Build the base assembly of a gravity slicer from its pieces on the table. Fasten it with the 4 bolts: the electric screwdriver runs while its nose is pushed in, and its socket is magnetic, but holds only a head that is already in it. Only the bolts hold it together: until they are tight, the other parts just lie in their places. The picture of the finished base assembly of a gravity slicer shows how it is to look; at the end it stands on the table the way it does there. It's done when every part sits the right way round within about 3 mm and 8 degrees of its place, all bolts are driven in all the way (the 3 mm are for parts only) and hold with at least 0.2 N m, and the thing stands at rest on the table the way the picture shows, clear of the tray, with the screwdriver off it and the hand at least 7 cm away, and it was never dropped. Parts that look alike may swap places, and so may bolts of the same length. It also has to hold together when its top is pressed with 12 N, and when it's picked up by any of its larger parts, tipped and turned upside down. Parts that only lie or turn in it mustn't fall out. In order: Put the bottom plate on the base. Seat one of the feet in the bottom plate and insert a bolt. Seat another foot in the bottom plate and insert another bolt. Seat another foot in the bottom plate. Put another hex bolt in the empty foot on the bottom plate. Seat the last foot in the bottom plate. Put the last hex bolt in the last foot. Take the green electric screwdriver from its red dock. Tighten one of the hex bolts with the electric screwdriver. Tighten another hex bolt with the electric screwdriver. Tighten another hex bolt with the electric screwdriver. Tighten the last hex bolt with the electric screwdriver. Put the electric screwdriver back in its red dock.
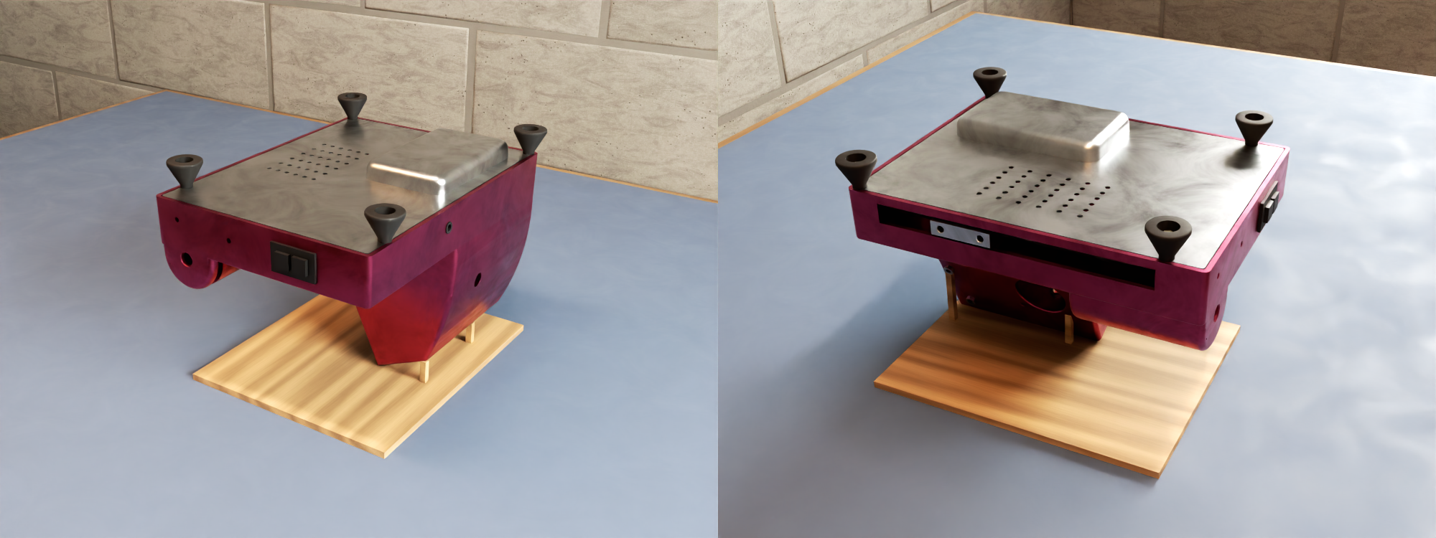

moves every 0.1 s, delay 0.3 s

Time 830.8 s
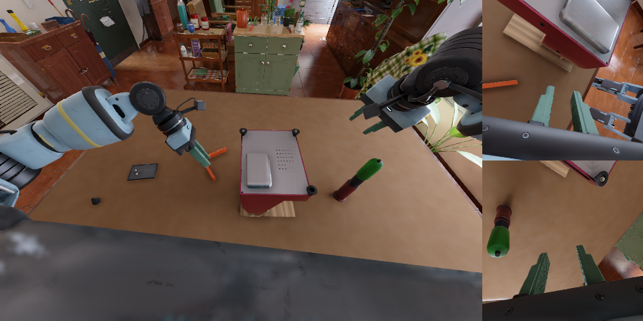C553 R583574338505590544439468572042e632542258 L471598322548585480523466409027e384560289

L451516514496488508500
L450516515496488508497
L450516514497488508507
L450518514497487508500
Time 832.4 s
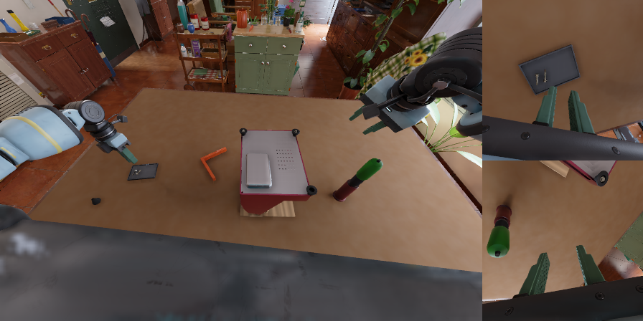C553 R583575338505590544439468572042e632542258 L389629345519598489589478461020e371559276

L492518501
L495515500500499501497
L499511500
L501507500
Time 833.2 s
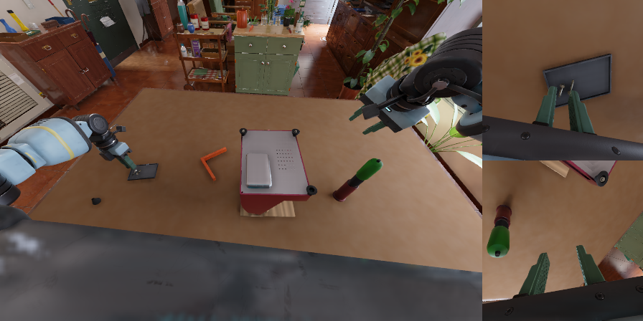C553 R583575338505590544439468572042e632542258 L381642347515598490593483469020e376564280

hold
hold
L500500500500500500497
hold
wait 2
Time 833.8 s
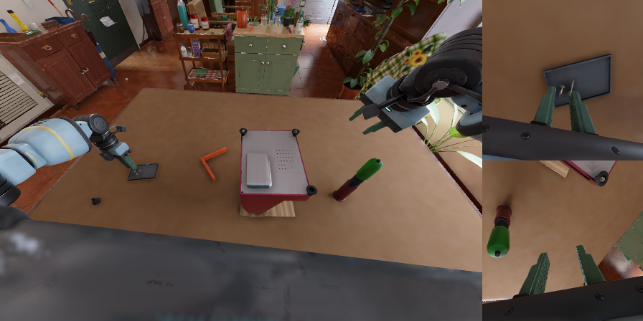C553 R583575338505590544439468572042e632542258 L381642347515598490593483469023e376564280

hold
hold
L500500500500500500503
hold
L500500500500500500497
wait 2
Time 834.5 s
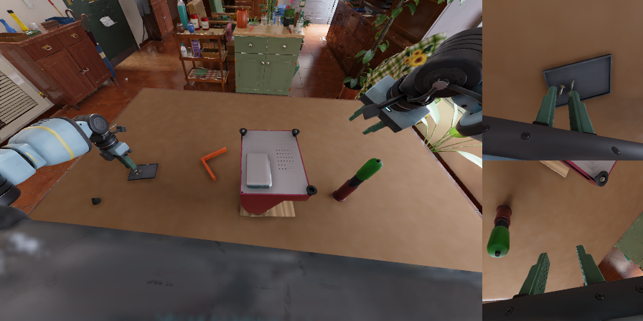C553 R583575338505590544439468572042e632542258 L381642347515598490593483469022e376564280

hold
hold
hold
hold
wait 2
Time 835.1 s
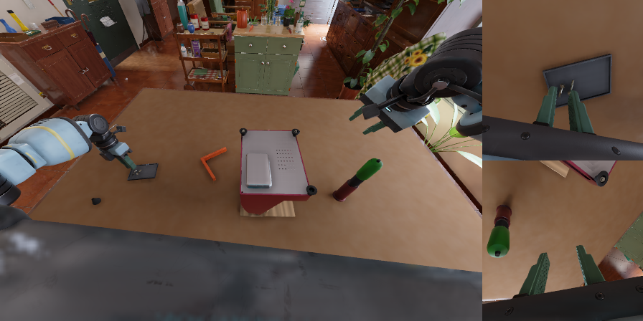C553 R583575338505590544439468572042e632542258 L381642347515598490593483469019e376564280

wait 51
L500500500500500500503
L500501500
L500502501500500500497
L501504502
L503506503500500500497
L503508503
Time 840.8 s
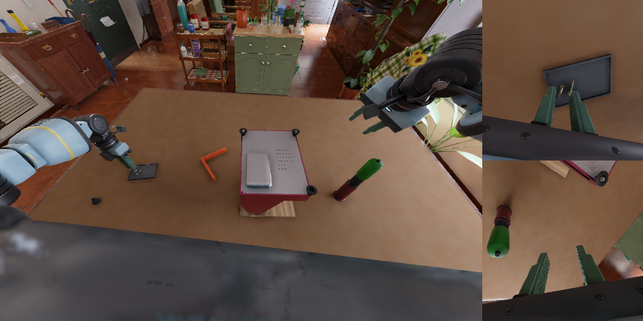C553 R583575338505590544439468572042e632542258 L381642347515598490593483469022e376564280

L502508503500501500496
L501508502
L502509501
L501507500
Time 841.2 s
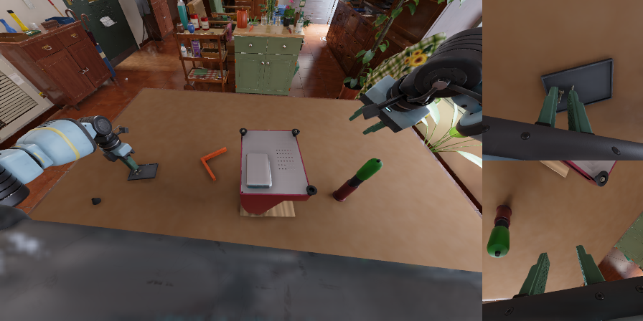C553 R583575338505590544439468572042e632542258 L382645348515598490593483469012e378566281

L500504500
L500502500
hold
L501500500500500500497
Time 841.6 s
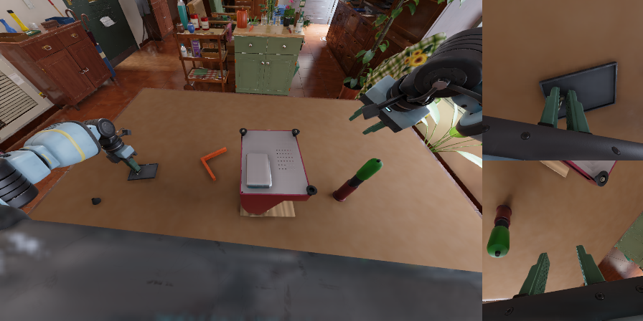C553 R583575338505590544439468572042e632542258 L382648349515598490593483468012e380568282

hold
hold
L500501500500500500497
hold
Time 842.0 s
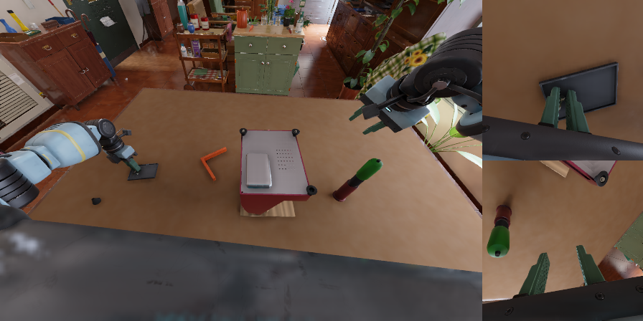C553 R583575338505590544439468572042e632542258 L383649349515598490593483468009e380568282

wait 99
L500500500
L500498500
L500496500501500499500
L502490500502500498500
L504486499502501498500
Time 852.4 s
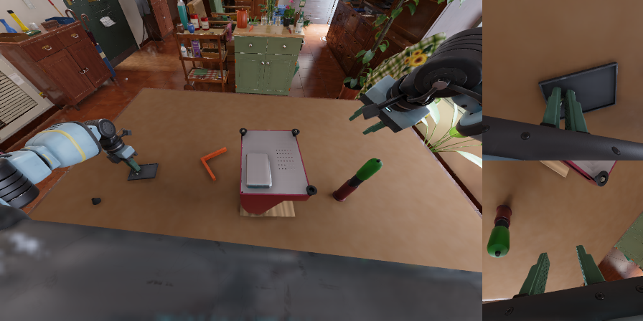C553 R583575338505590544439468572042e632542258 L383649349515598490593483468008e380568282

L509481498503502496500
L514478496505502494500
L521476494507503493500e480486482
L527475493508503492500
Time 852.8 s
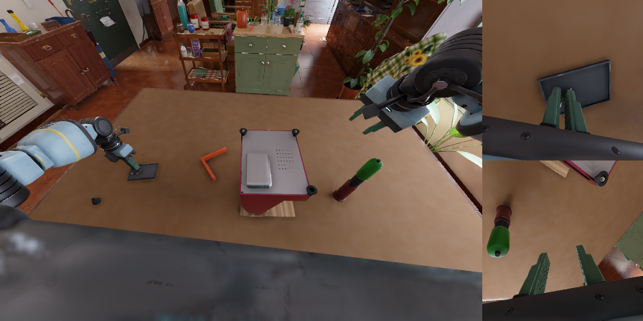C553 R583575338505590544439468572042e632542258 L384645349517598492593482467008e377566280

L534475492508504492500
L539475490508504491500
L543475489509503491500
L546475487510503491500
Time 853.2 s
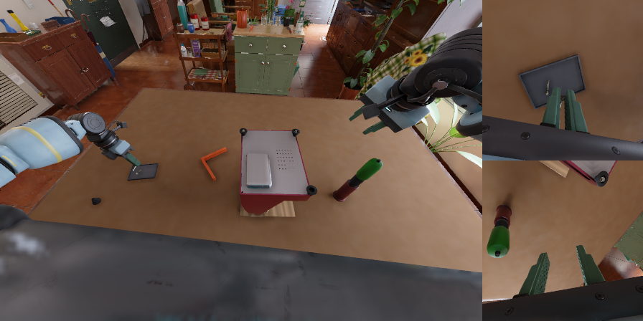C553 R583575338505590544439468572042e632542258 L392635347526597500589476461008e369561273

R500497499 L548475487509504491500
R499494499499501500500 L548475488509504492500
R498488499498503501500 L548474488509503492500
R496482498497505501500 L548476488509503492500e497494496
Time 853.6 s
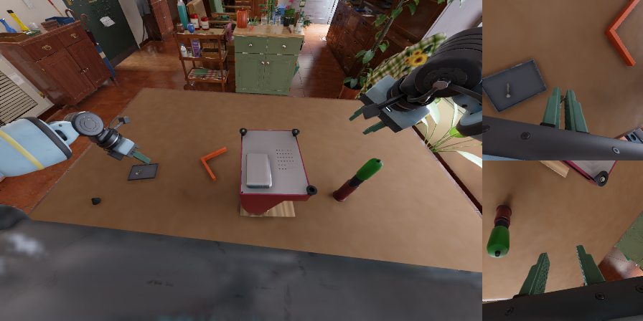C553 R583575338505590544439468572042e632542258 L410624342538592512584472453008e364557265

R493474496496508501500 L547477490510503493500
R491469494494511502500 L548477491510503493500
R488466493492514503500 L549478491509503493500
R486464492491516502500e481473520 L549479492509502493500
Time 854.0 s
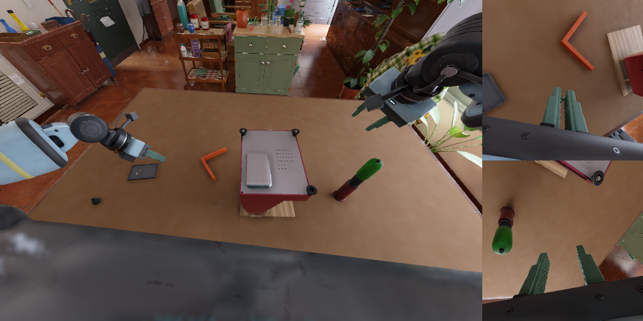C553 R583571337505591542442469575042e631540260 L429614337547586521579470446008e362555262

R485465490490519502500e479464517 L549480493509502494500e509506514
R484467488489521501500e477460514 L549480492510502494500
R482470487489523500500e475459511 L550478493510502494500e515508520
R482481487488524499500e474466510 L550484491508502494500
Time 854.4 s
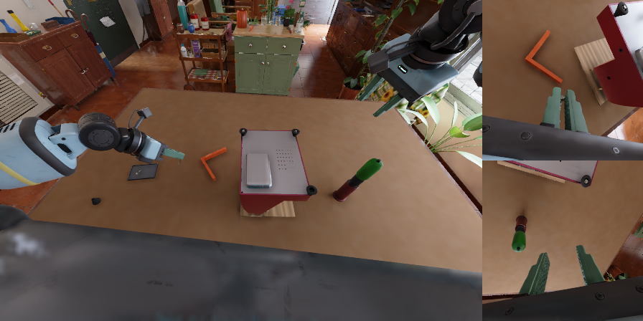C552 R578555334510595530459476588042e624530267 L452603333557576531573471438008e363556264

R482480488490523499500e475464506 L550478494510502494500e522513524
R483493488489523498500e475470505 L550487491509502495500
R483500487488523496500e474478507 L549492488508501496500
R481489487491523495500e472471503 L549478491510501495500
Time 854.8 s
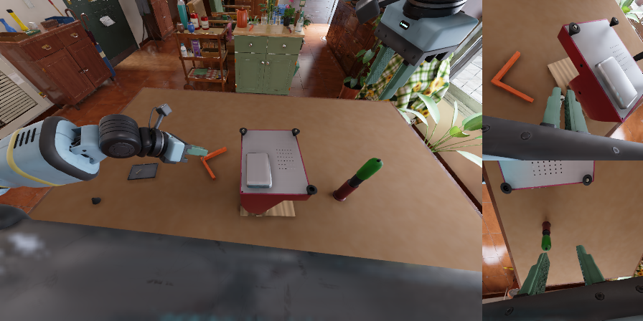C553 R571544330516598510492491599042e614516274 L474595331564566540569474432008e370561274

R481502487490523494500e472477504 L549487487509501495500
R482509488490523493500e472482505 L550490487509501495500
R482511488491522491500e472483504 L550487486509500495500
R483516487491522490500e473491507 L549489483509500496500
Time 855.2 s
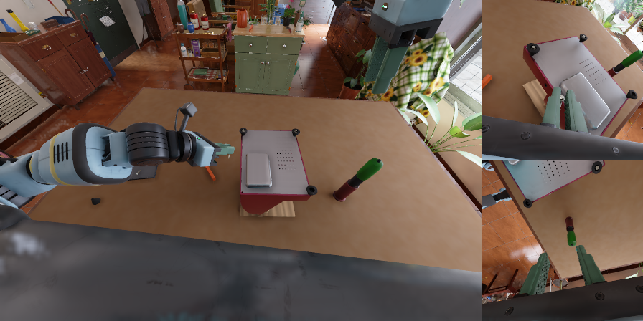C553 R563539323521597488526507596042e603502275 L495587326569555546565479427008e382569284

R483521487491522489500 L548489481510500496500
R484527488491521489500 L547491479510500495500
R485531488492520488500 L544491480511500495500e547519503
R487537488492518488500 L541495479510500496500
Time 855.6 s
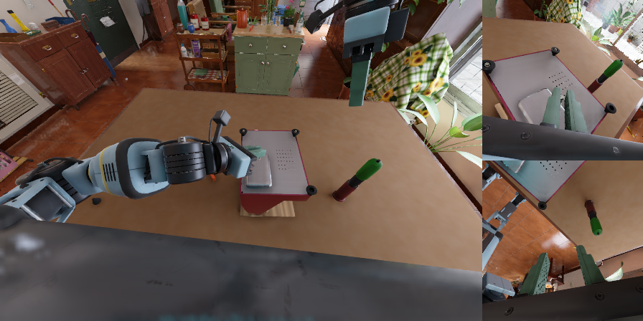C552 R555544318525591466558514580042e590496277 L516582319573543553563485424008e402580293

R488541489493516489500 L535498479510500496500
R491543490495513490500e488519513 L530502479509500496500
R493541492496510492500 L524506481508500496500e524516489
R495538494497507494500e495522511 L519511483507500497500
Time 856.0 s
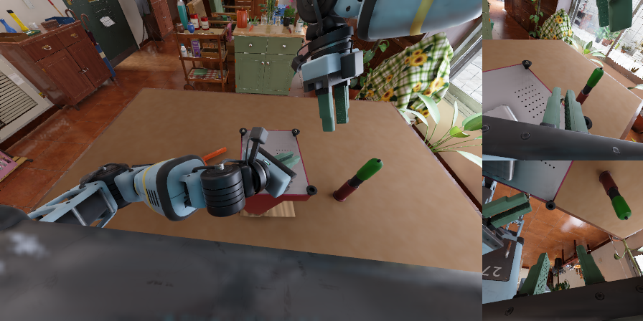C553 R549557312528580447581509558042e583501283 L536579310576530558563492422008e423588294

R497533496499504497500 L513512487505500498500e508510487
R499536496498502498500e500523509 L508520491502500499500
R499524499 L504512495e498504490
R501528495 L501520496
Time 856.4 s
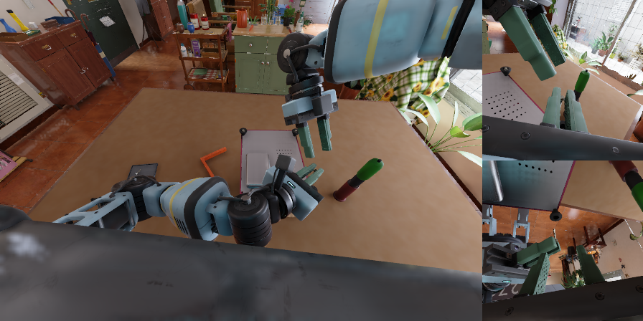C552 R545573309529573438590502543042e578508288 L547580302577518561563499422008e435595290

R502515496 L500507499
R503517494 L500510499
R502509497 L500503501
R501505498
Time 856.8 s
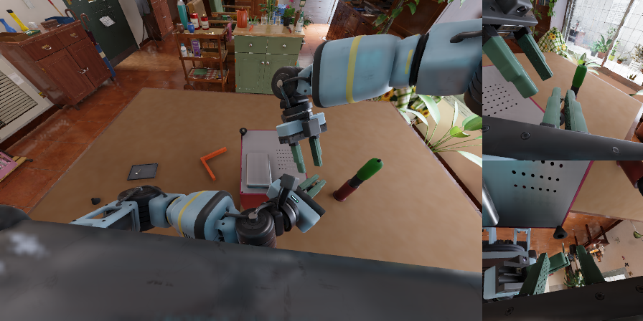C553 R545587308529572436591501542042e578516291 L549587300577516562563500422008e436600286

hold
R500501499
hold
R500500500
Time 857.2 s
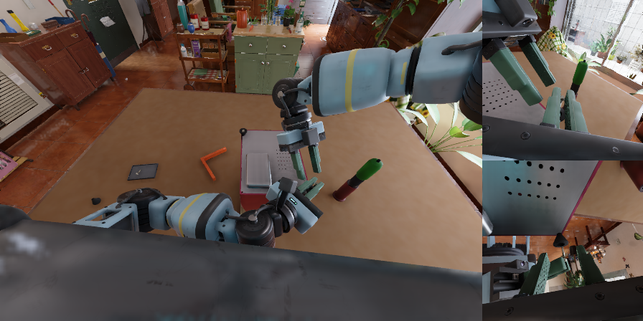C553 R546592306529571436591501542042e579518292 L549590300577516562563499422008e435601285

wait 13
R500500500500501500500
hold
hold
hold
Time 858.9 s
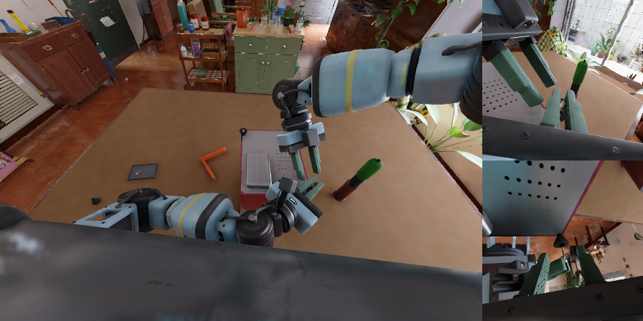C553 R546592306529571436591501542042e579518292 L549590300577516562563499422008e435601285

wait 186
L500502500
L500503499
L499504499
L499504499
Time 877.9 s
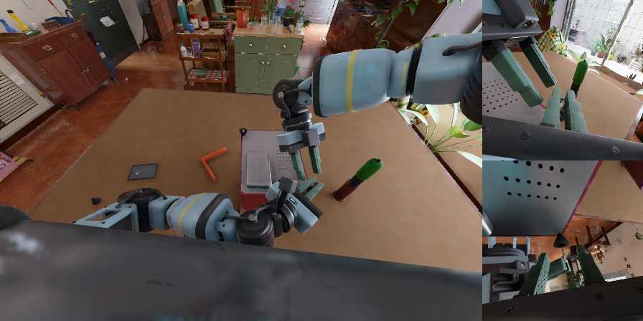C553 R546592306528571436591501541042e579518292 L549590300577516562563499422008e435601285

L500505499
L500505499
L500504500
L500504500
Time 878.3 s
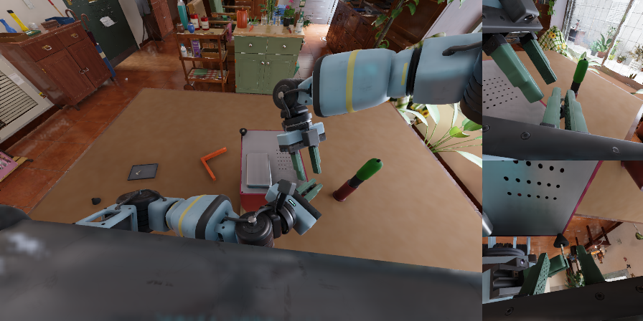C553 R546592306528571436591501541042e579518292 L549591299577516562563499422008e434602285

L500504500
L500505500
L500505500
L500505500
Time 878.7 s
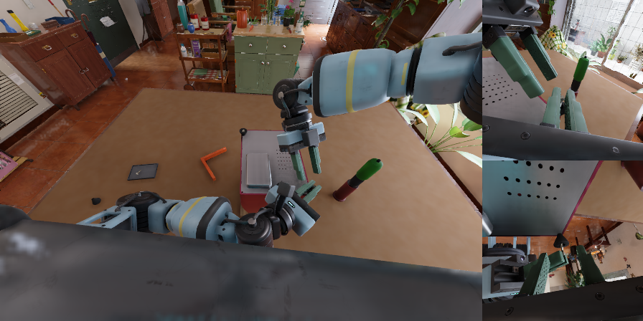C553 R546592306528571436591501541042e579518292 L549593299577516562563499422008e434603284

L500504500
L500503499e500499501
hold
hold
